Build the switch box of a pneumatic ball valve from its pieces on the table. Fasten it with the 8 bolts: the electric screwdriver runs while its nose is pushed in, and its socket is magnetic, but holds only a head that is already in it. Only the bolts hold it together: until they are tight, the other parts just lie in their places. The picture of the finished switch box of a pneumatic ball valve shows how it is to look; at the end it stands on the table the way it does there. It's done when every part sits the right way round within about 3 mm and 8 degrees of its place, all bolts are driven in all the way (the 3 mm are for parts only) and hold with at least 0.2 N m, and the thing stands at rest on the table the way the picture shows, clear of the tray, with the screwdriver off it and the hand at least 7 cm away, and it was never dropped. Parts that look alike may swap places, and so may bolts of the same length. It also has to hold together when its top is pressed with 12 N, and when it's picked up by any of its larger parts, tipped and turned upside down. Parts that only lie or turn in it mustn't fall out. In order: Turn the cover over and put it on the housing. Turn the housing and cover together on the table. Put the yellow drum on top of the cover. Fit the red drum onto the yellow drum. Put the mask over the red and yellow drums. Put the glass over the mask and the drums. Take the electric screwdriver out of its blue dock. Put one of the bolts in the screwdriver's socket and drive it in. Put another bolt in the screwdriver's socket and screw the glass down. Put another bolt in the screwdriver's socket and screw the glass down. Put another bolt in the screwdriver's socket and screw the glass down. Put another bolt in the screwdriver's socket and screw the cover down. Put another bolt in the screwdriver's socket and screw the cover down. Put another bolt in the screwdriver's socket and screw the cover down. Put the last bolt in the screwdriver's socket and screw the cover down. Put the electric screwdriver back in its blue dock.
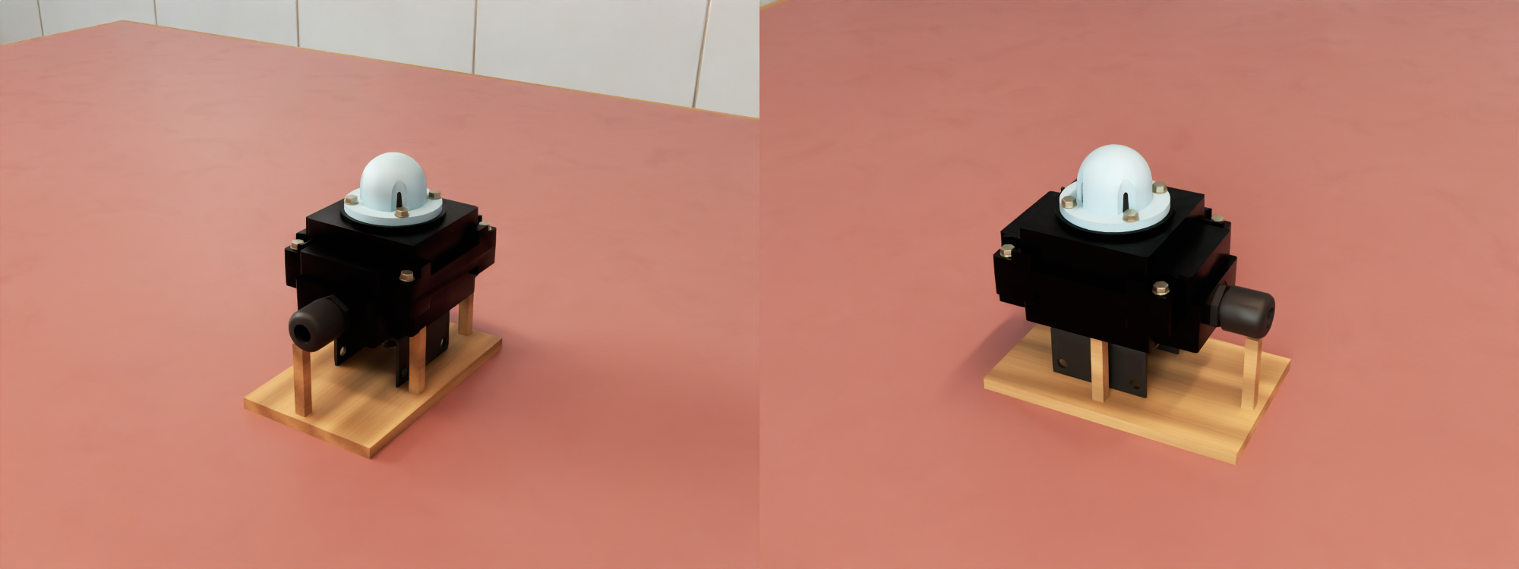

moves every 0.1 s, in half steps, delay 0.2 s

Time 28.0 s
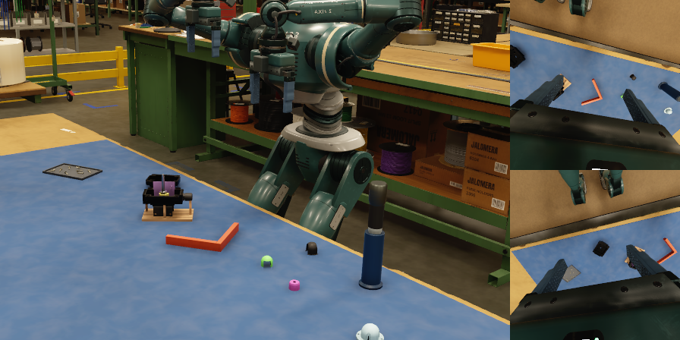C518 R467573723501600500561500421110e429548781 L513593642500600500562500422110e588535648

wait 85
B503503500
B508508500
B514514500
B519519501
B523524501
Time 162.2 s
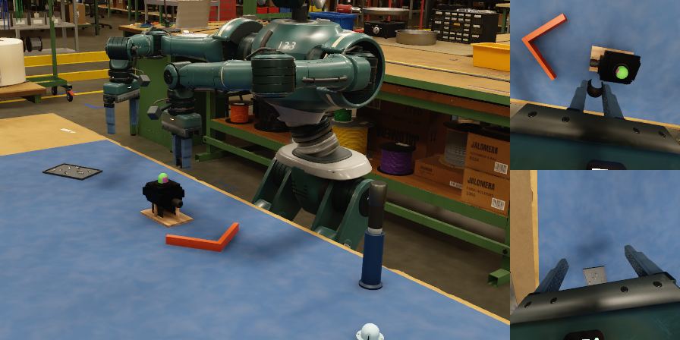C518 R414622700501600500461501408104e426573774 L458629638501600500439501580027e510565586

L478530508
L493520501498498501500
hold
hold
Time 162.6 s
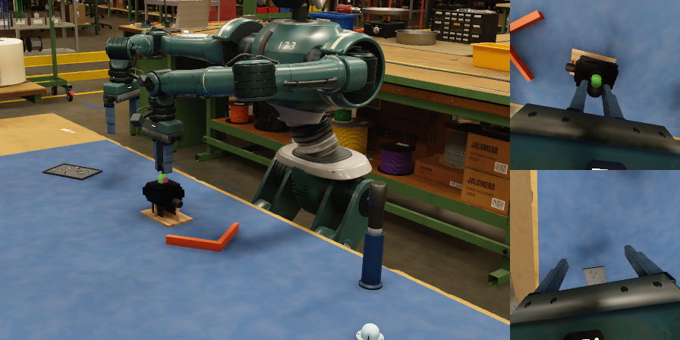C518 R414622700501600500461501408104e426573774 L448635644501600500434500575027e502569594

hold
L499500498
hold
hold
hold
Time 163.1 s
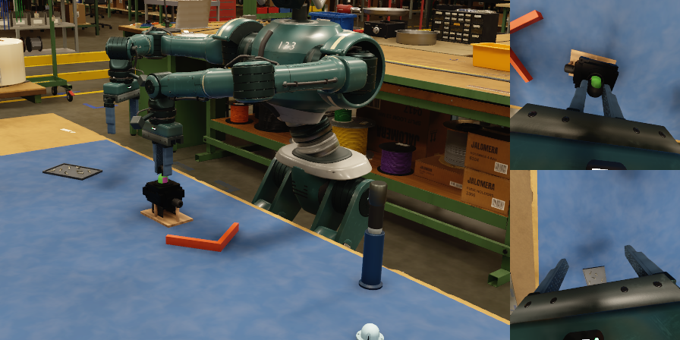C518 R414622700501600500461501408104e426573774 L448637644500600499434501575027e502570594

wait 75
L500502500
L500506500503500500500
L500508500
L500506497
L500506500500498500500
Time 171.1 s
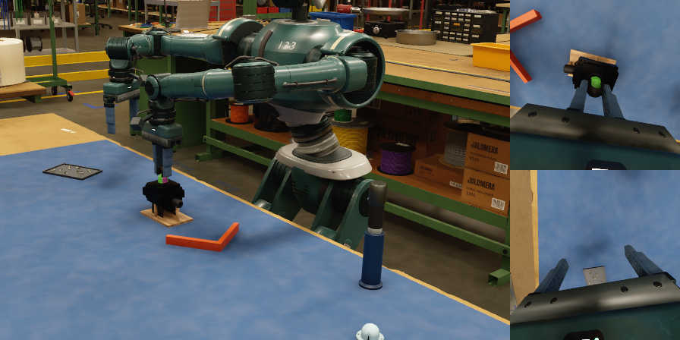C518 R414622700501600500461501408104e426573774 L448637644500600500434500575027e502570594

L500506500
L500508500
L500510500
L500512500
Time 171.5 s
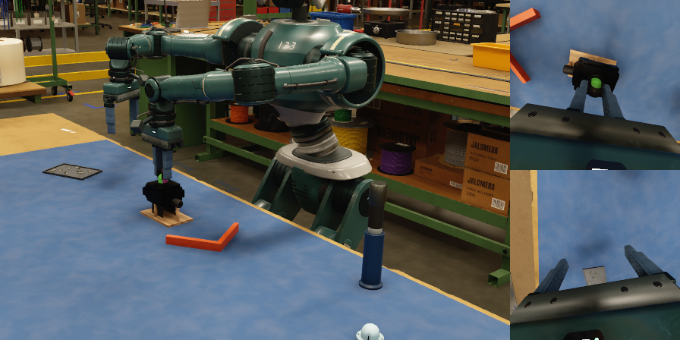C518 R414622700501600500461501408104e426573774 L448639643500600501433500574027e502571594

L498510501
L499510498
L499510498
hold
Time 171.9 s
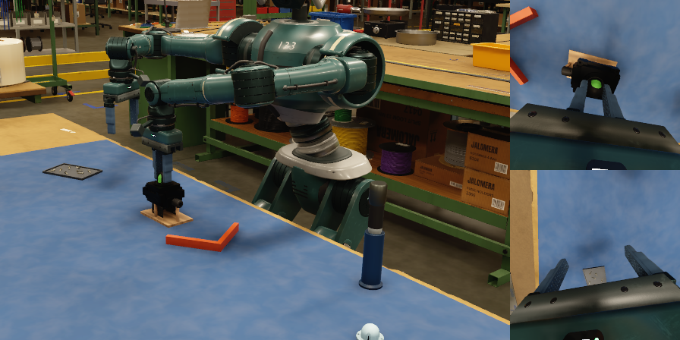C518 R414622700501600500461501408104e426573774 L447641643500600501433500574027e502572594

hold
hold
hold
hold
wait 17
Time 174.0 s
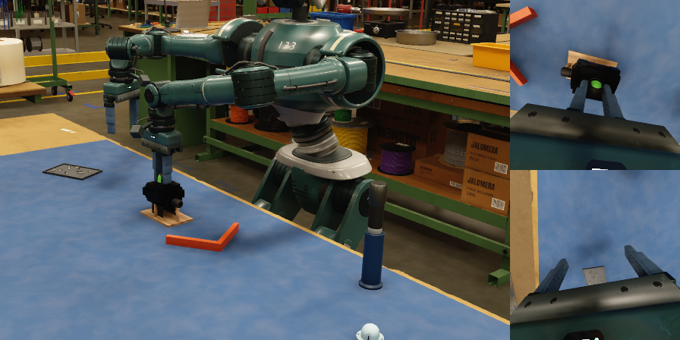C518 R414622700501600500461501408104e426573774 L447642643500600501433500574027e502573594

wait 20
L500504500500500500515
L502504499500500500510
hold
L500500500
L500494500
L500486500
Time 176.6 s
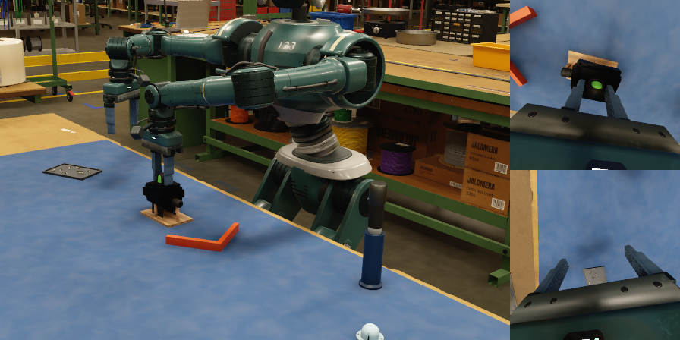C518 R414622700501600500461501408104e426573774 L448642643500600501433500574037e502573594

L502472499
L505454496
L513446484500502500500
L527446460
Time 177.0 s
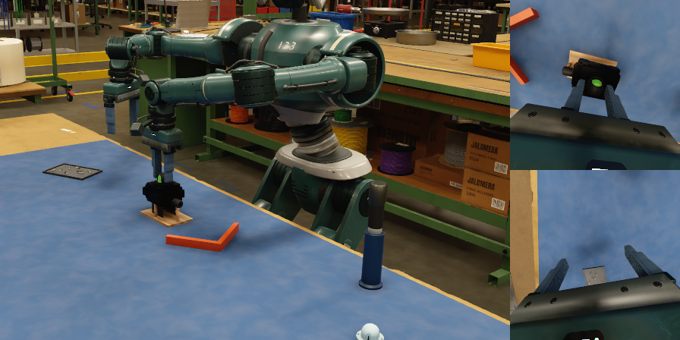C518 R414622700501600500461501408104e426573774 L448639643500600501433500574037e502571594

L544458439500502500509
L556476427500504500500
L565488417500506500500
L565492415
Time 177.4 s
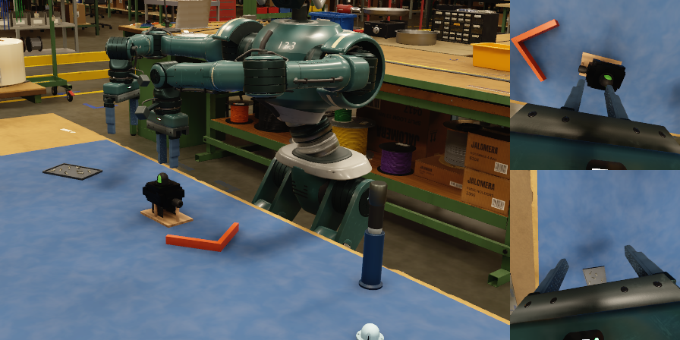C518 R414622700501600500461500408104e426573774 L453628636500600501434499575042e509565587

L565494412500504497500
L568498412500506497500
L570500411
L567502411500504500500
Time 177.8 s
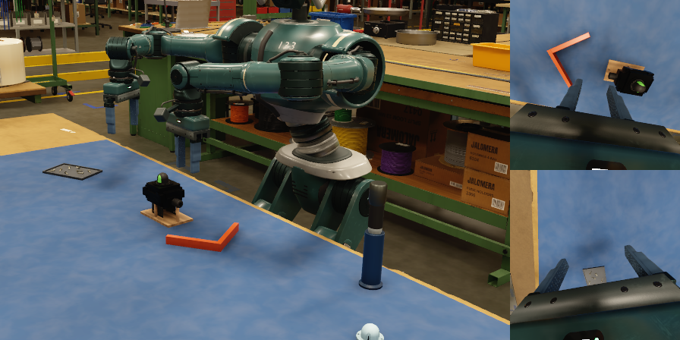C518 R414622700501600500461500408104e426573774 L467626618500600501437499577046e527564574

L565502409499504498500e600500474
L565504412499504498500
L565506412499504498500
L568510412500506500500
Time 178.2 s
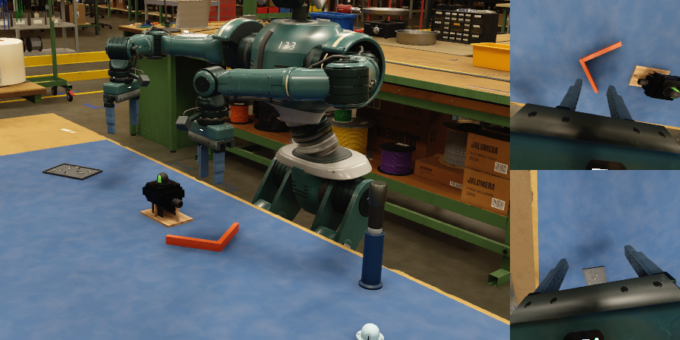C518 R414622700501600500461500408104e426573774 L481626599500600501439499580046e548565566

L566510413500506500500
L565508412
L562508412499504498500
L567510405499504498500
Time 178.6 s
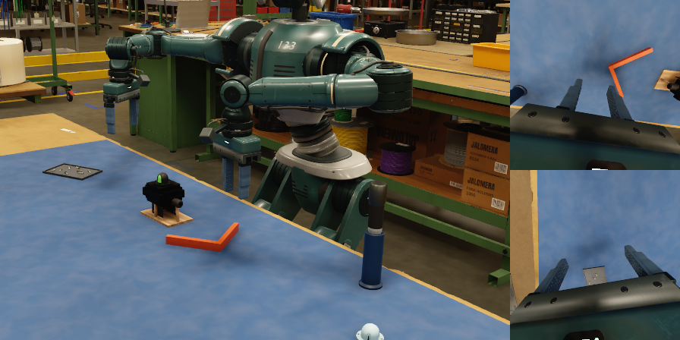C518 R414622700501600500461501408104e426573774 L495628580500600501443499582046e569567565

L567510405500504500500
L569512404500504500500
L565516409500506500500
L562518414
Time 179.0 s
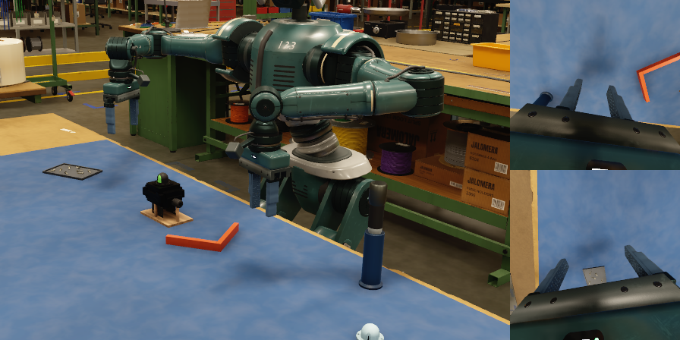C518 R414622700501600500461501408104e426573774 L509630560500600502445499583046e584569568

L561520413497504500500
L562520412497506500500
L564516410
L568514412500504500500
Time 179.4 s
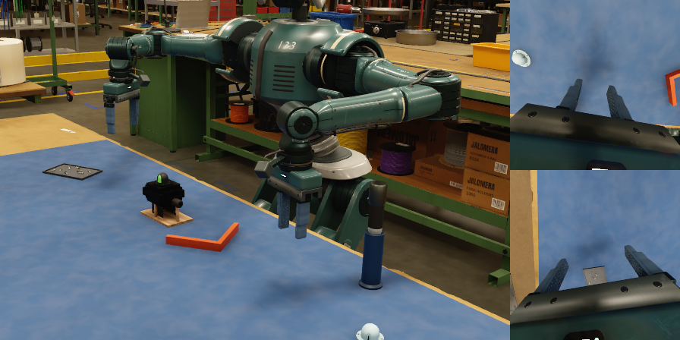C518 R414622700501600500461500408104e426573774 L523634542500600502448498585046e592571571

L569516417500504500500
L568520415500506500500e495498497
L565526415
L561530416497504500500
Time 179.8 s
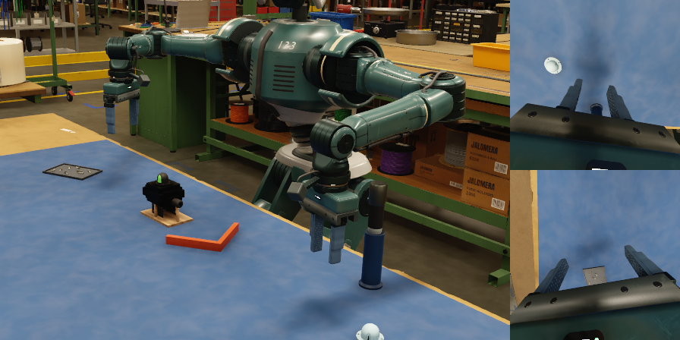C518 R414622700501600500461500408104e426573774 L537637523499600502451498587046e594572571

L553538429497504500500
L543546445497504500500
L528544465
L515534483
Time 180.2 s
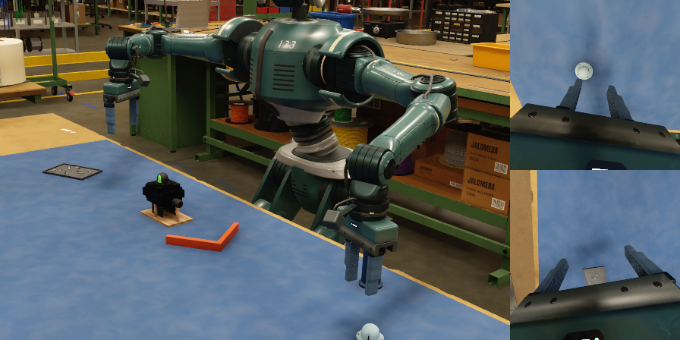C518 R414622700501600500461501408104e426573774 L550644506499600502453498588046e589573569

L505518496
hold
L500502500
hold
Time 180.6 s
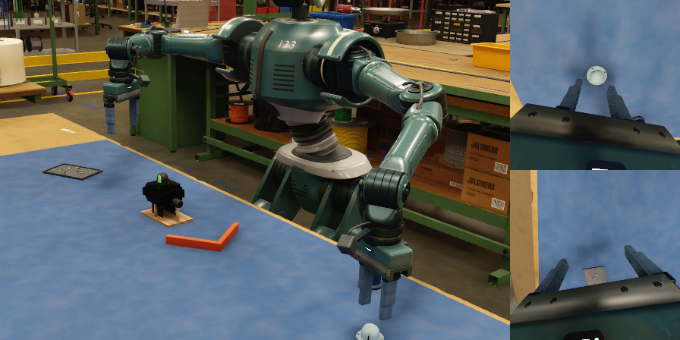C518 R414622700501600500461501408104e426573774 L554651501499600501454499589046e585576568

hold
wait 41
L498504501500502500500
L498510501500504500500
L498522501500506500500
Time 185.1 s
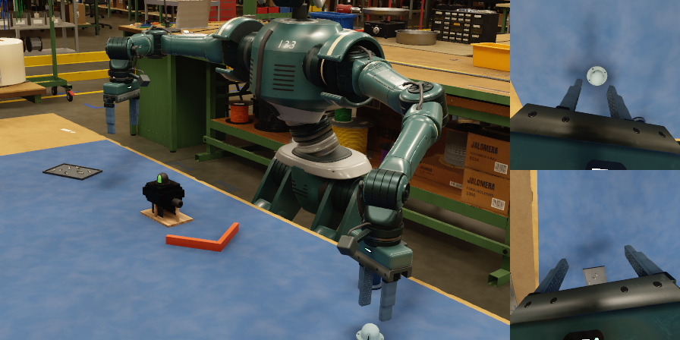C518 R414622700501600500461501408104e426573774 L554651501499600501454499589046e585576568

L500532503500508500500
L498538504500508500500
L497538503500506500500
L496532501
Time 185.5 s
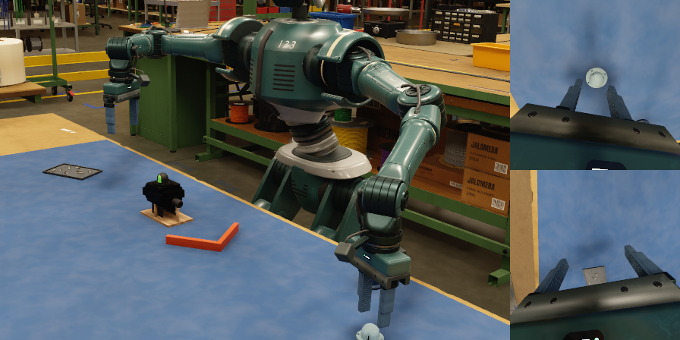C518 R414622700501600500461501408104e426573774 L554655502499600501458499591046e584578568

L498522501
L500514503
L498504501
L497500500500500500460
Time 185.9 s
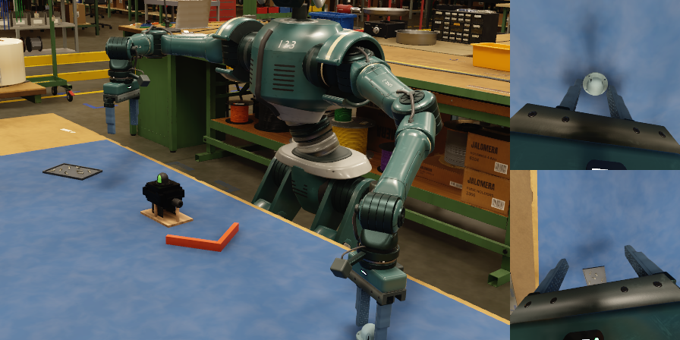C518 R414622700501600500461501408104e426573774 L554662502499600501460499592046e581581568

L499500498500500500460
L500500500500500500460
L501500502500500500465
hold
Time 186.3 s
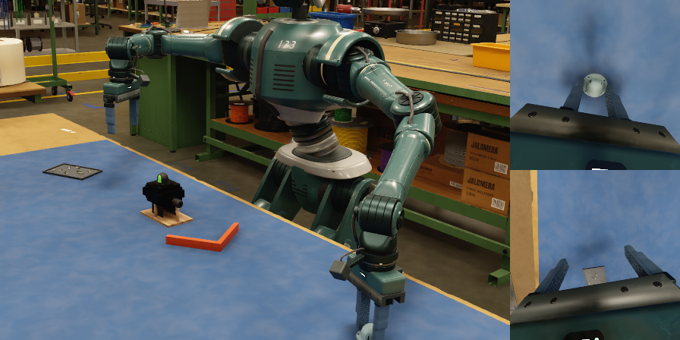C518 R414622700501600500461501408104e426573774 L553662502499600501460499592035e581581568

hold
L500498500
hold
L498486501
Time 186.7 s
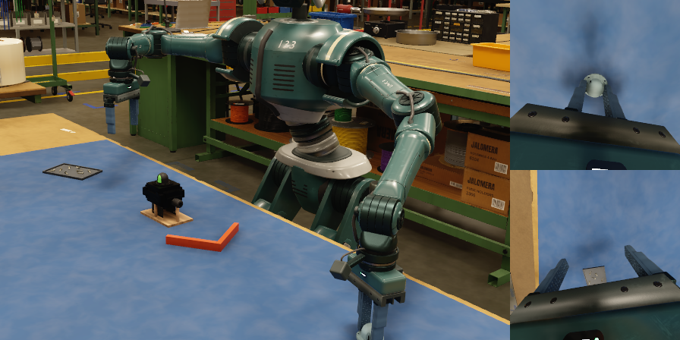C518 R414622700501600500461501408104e426573774 L553663502499600501460499592031e581581568

L495468504501500502500
L489448519506502508500
L481434541511502517500
L474428560516504523500
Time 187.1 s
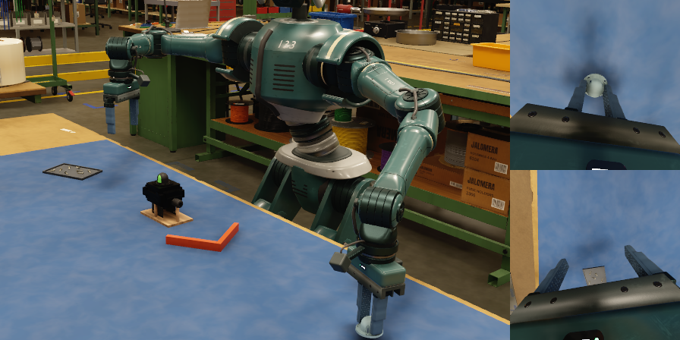C518 R414622700501600500461501408104e426573774 L553658503498600501461498592031e583579568

L472428574523504528500
L466432586527504530500
L464438590528504529500
L458440595530506527500
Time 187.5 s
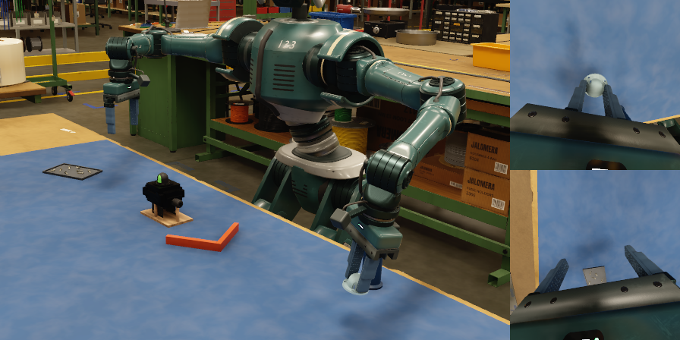C518 R414622700501600500461501408104e426573774 L547643516481597514465480591031e595574572

L454440596531506526500
L457438596533506525500
L461436598536506522500
L465436597538506521500
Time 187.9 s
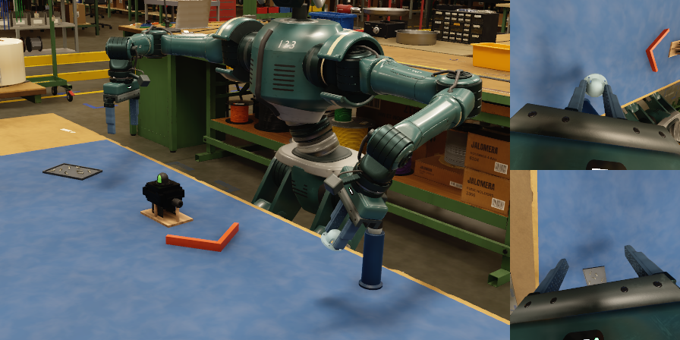C518 R414622700501600500461501408104e426573774 L538630536464587534474456586031e604572577

L465438600539508520500
L465438603539508517500
L465440603538508516500
L463440601540510514500
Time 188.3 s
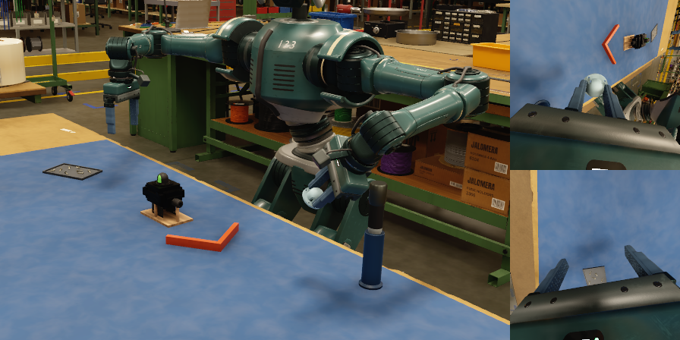C518 R414622700501600500461501408104e426573774 L531617557455569557486432572031e608571580

L464438598540512512500
L464438598542512510500
L465440600540514509500
L465440597539516507500
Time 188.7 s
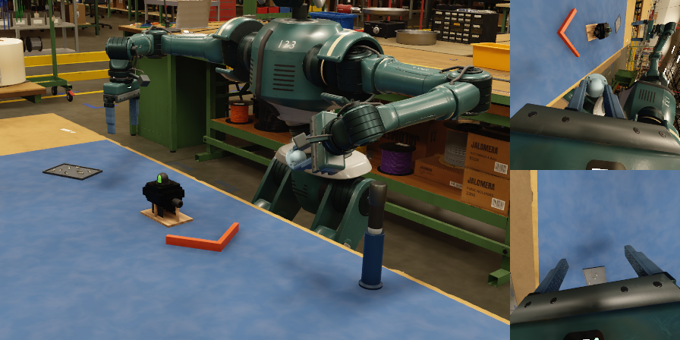C518 R414622700501600500461501408104e426573774 L524604578455547576498414551031e610570581

L467440596539516504500
L470442593541516503500
L470444593538518503500
L470444593537520501500e460504476
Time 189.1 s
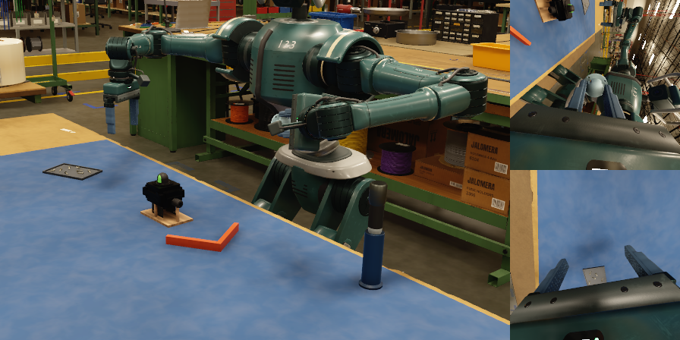C518 R414622700501600500461501408104e426573774 L516592599463521590506403525031e607571579

L473444594536522500500
L475444594534522498500e446504471
L475446594534524498500
L473446594532524498500
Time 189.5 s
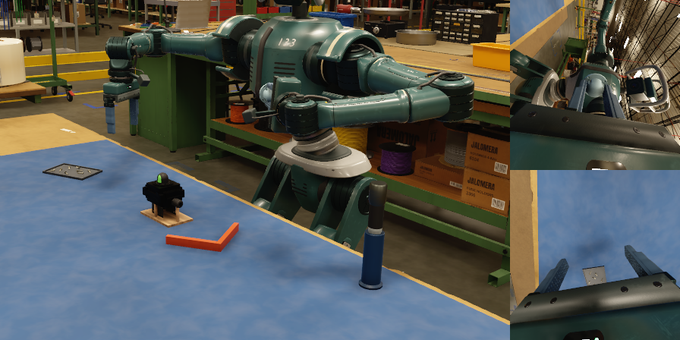C518 R414622700501600500461501408104e426572774 L510580619478495597508400497031e599572574

L472448589530526496500e409514470
L473446588529526497500
L477448583526526497500
L482454571520522497500
